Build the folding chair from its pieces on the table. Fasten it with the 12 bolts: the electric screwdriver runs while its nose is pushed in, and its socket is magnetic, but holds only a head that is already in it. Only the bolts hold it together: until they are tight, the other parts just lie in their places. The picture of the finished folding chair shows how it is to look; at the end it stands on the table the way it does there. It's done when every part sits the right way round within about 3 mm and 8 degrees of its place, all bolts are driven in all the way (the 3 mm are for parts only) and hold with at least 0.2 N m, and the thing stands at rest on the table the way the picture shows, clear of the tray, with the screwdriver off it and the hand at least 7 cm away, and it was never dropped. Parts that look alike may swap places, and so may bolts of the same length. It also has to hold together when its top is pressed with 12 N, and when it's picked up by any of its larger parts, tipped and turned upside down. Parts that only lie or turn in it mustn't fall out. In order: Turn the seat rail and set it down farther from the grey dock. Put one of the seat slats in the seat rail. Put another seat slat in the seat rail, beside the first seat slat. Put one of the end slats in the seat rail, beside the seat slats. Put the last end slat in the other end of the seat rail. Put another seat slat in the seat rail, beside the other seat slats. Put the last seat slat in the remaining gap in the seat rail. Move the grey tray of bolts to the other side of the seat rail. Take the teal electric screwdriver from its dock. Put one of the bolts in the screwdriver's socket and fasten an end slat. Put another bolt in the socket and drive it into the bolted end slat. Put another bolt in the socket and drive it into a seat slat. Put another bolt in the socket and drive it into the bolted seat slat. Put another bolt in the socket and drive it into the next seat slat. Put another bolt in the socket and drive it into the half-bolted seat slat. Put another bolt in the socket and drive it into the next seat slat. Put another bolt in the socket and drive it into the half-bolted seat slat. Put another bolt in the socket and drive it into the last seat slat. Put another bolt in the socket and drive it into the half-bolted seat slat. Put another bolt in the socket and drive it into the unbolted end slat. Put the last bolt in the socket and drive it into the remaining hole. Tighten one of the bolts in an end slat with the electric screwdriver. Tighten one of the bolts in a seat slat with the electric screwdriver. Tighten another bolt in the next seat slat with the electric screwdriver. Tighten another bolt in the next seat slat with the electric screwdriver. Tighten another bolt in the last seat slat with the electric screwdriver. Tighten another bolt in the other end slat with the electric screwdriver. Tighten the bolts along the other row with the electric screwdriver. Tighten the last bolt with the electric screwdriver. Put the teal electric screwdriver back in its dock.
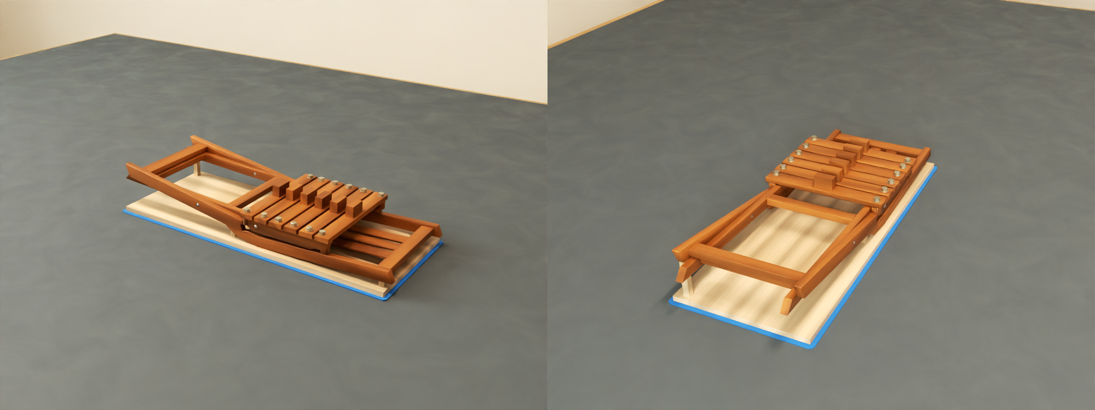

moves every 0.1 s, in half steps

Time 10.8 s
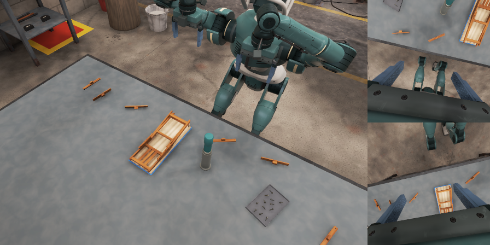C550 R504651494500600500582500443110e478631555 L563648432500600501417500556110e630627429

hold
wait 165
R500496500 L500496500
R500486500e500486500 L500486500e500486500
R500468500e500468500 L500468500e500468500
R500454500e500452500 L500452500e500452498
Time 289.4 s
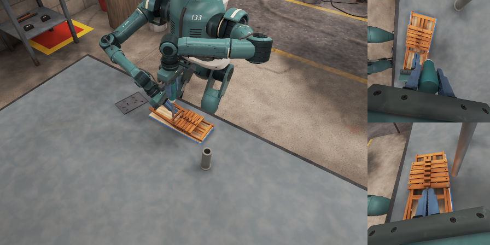C550 R491721454569565469458501409002e408679532 L488676440501600500444501417034e563623437

R448462459485500467500 L469456466e470480507
R440466449481500458500 L465458466
R441474445479500456500 L466468472
R448478446479500458500 L469480480
R465480453482500464500 L479490490
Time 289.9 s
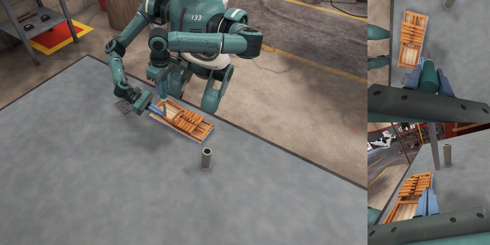C550 R476713442587532461459501409002e413692536 L480667432501600500444501417034e554620439

R482484460486500473500 L488498498
R500488467493500484500
R512492478497500493500 L498500502
R515494484
R512498492500502500500
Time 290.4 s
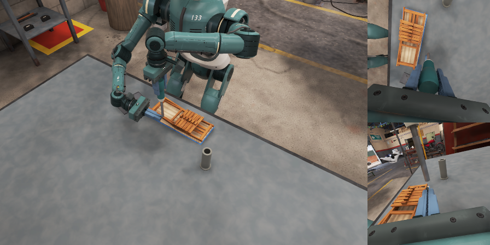C550 R476710434590517460459501409002e420695531 L478667432501600500444501417034e552620439

R507500495
hold
hold
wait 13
L498500502
L495502503
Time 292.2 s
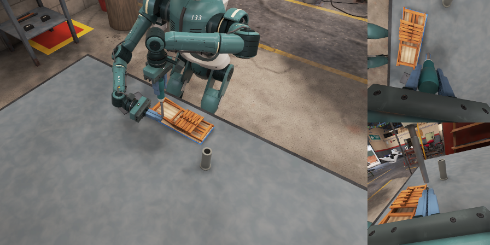C550 R477710434590517459459501409002e420695531 L478667432501600500444501417034e552620439

L493502505
L493502505
L493502505
L495504503
L500504502
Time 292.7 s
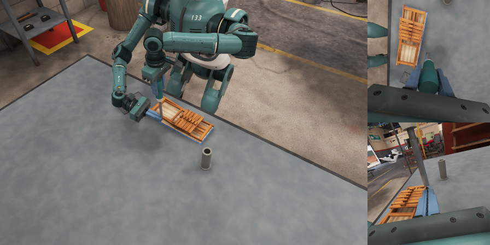C550 R477710434590517459459501409002e420695531 L476668433501600500444501417034e551620439

L500506502
L500506500
hold
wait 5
L500500500
L500502500
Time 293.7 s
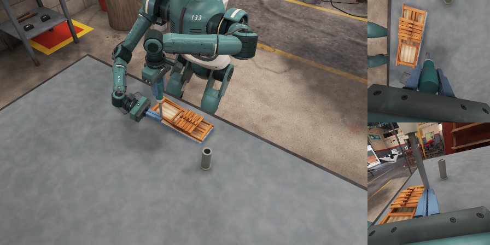C550 R477710434590517459459501409002e420695531 L476669433501600500444501417034e551621439

L500504500
L500506500
hold
L500506500
hold
L500506500
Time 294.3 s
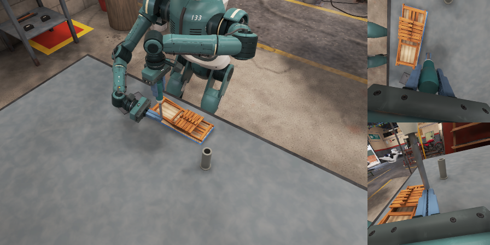C550 R477710434590518459458501409002e420695531 L476670433501600500444501417034e551621438

hold
L500506500
L500508500
hold
hold
L502506500
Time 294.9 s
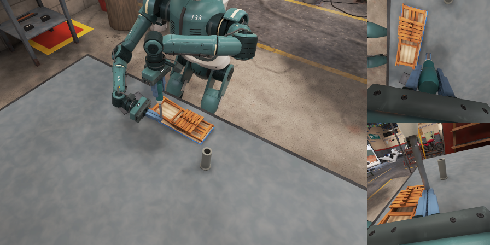C550 R477710434590518459458501409002e420695531 L476670433501600500444501417034e551621438

hold
hold
L500502500
L500500500
L500498500
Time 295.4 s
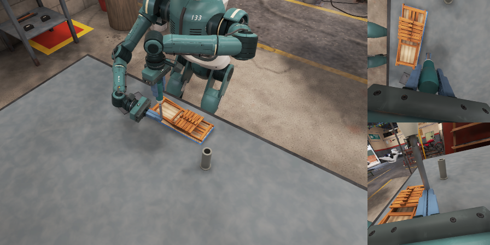C550 R477710434590518459459501409001e420695531 L476670433501600500444501417034e551621438

hold
L502500500
hold
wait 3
L500500500
hold
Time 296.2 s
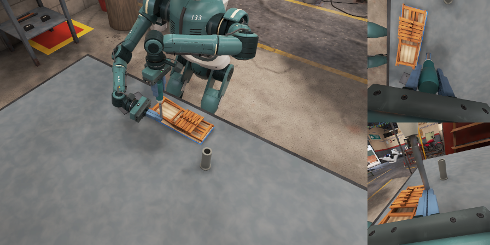C550 R477710434590517459459501409001e420695531 L476670433500600500444500417034e551621438

R500500500500500500514
R500500500500500500508
L500500500
R500500502
hold
hold
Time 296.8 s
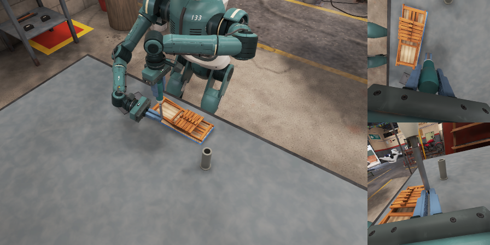C550 R477710434590518459459501409007e420695531 L476670433501600500444501417034e551621438

L500498500
L500494500
R496500501 L502492500
R491498505 L508490499
R480498511508502501500 L521492506
R470498519520504501500 L535498518
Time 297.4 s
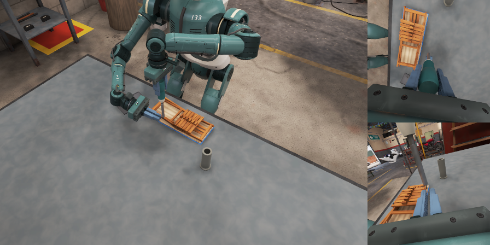C550 R474709435589520459458504409007e419694532 L479669434501600500444500417034e553621438

R458502529538508505503 L549506533e551496499
R451506538557514508500 L563512547
R445510545573522511500 L573518561
R445512549585532513500 L577522570
R442514553591542514500 L575526570e566508505
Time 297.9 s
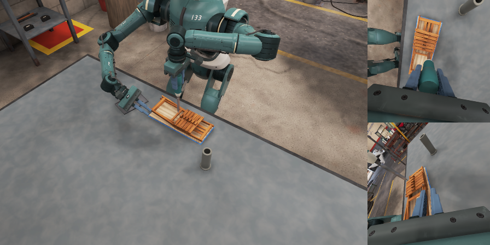C550 R461712446578551464440548436010e404681539 L497674449500600500444500417034e569622438

R440512553591550516500 L570528565
R442512553584556519500 L558528555
R440510553579564522500 L545528542
R440508555575570523500 L530522527
R438508554569574526500 L516516515
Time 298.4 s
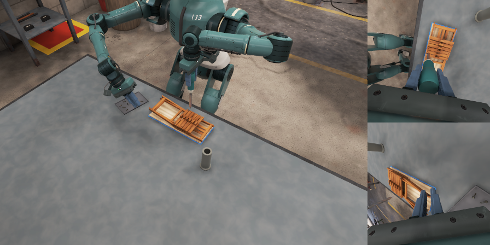C550 R445714460548585477417552519010e395659543 L509680460501600500444500417034e581625439

R438512554562580529500 L507510507
R438520554553582534500
R440530553544582536500
R447542548537576535500
R457548539527564529500e509482481
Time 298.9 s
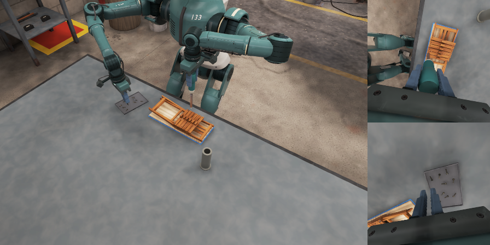C550 R430722473510599495447509584010e395646542 L509681460501600500444501417034e581626439

R467550529516548523500
R479542519509532516500
R492532511505514509500
R497518504
R500508500500500500500
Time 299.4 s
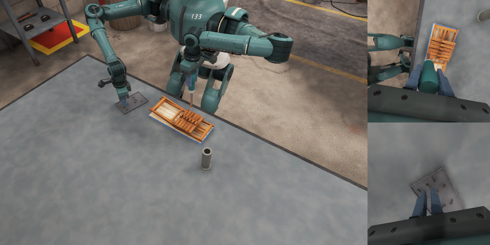C550 R426730477499600500463499593010e396646539 L509681460501600500444501417034e581625439

hold
hold
hold
hold
hold
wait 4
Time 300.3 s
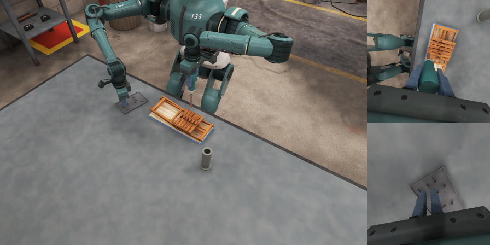C550 R426730477500600500463500593010e396646539 L509681460501600500444501417034e581625439

hold
hold
hold
hold
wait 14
L500500500
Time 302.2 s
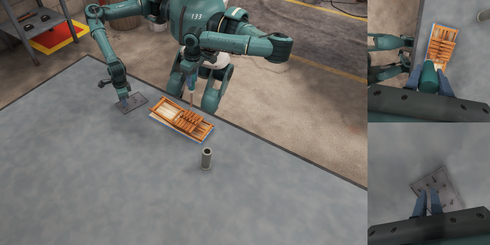C550 R426730477500600500463500593010e396646539 L509681460501600500444501417034e581625439

R500504500 L500502500
R500508500 L498508500
R502516500 L498514502
R502520500500498500500 L497516504
R502520500 L498516502
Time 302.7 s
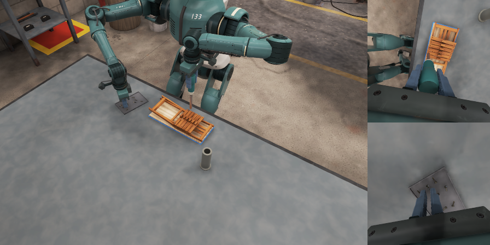C550 R426733477500600500463500593010e397648539 L509684461501600500444501417034e581626439

R500516500 L500514502
R500512500 L500512500
R500506500 L500508500
L500504500
L500502500
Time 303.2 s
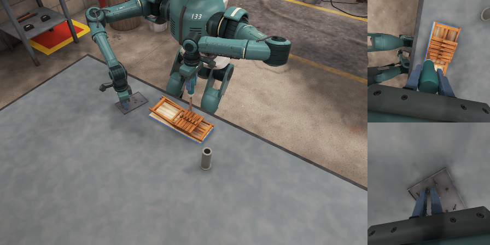C550 R426736477500600500463500593010e397649538 L509687461501600500444501417034e580627438

hold
hold
R500500500500500500490
hold
hold
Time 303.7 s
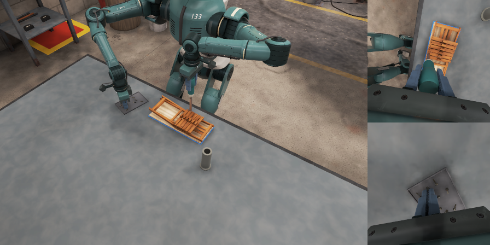C550 R426736477500600500463500593002e397649538 L509688461501600500444501417034e580627438

hold
hold
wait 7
R500496500
R498490500 L500500500
R498482500 L500502500
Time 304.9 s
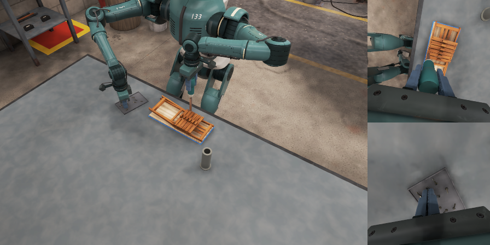C550 R426735477500600500463500593002e397649538 L509688461501600500444501417034e580627438

R500478500 L500504500
R500478500
R500482500 L500500500
R500488500 L500500500
R500494500
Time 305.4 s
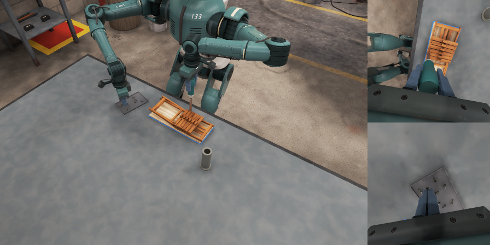C550 R426730477500600500462500593002e396647539 L509689461501600500444501417034e580628438

L500500500
hold
hold
L500500500
hold
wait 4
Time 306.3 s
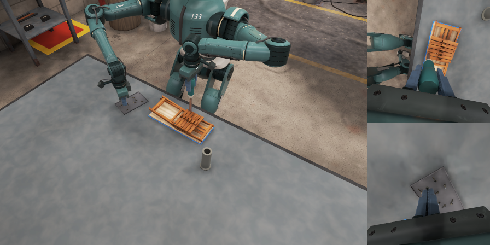C550 R426730477500600500463500593002e396646539 L509689461501600500444501417034e580628438

hold
hold
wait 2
R502498500 L500500500
R509492497498492498500 L500506500
R517480495497482495500 L500512502
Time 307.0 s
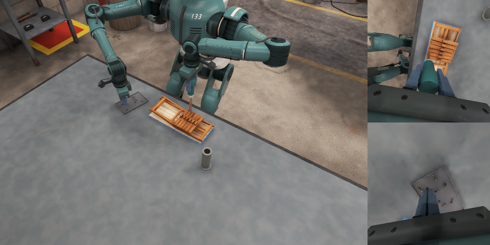C550 R427729476501600500459501591002e396646539 L509689461501600500444501417034e580628438

R530466491493468491500
R545454485490454486500 L500508500
R560450482487438482500
R573452478481426480500
R581464477473418479500 L500508500
